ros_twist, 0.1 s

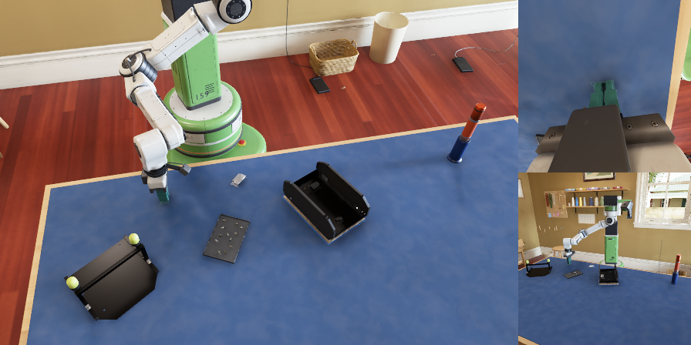R 634 -417 778, 0 0 -100, -91 40 0, 7. Base. Camera 1489 -558 1819, -57 33 -75, 49 87 0

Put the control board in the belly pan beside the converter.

twist: {linear: {x: 0.020, y: 0.026, z: 0.125}, angular: {x: 0.00, y: 0.00, z: 0.17}}
gripper: {position: 0.000}
cmd_vel: {linear: {x: 0.000, y: 0.000}, angular: {z: 0.00}}
